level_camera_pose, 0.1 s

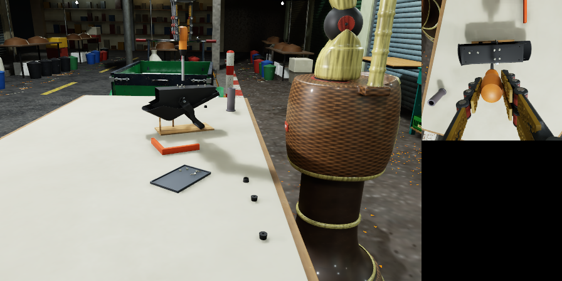R -106 35 1379, 0 100 1, -93 0 -38, 36. Base. Camera 400, 0 31 95, 100 -1 0
R474509595500600501407500462036 B500500500

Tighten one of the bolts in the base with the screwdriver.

R472510591500600500407500462020
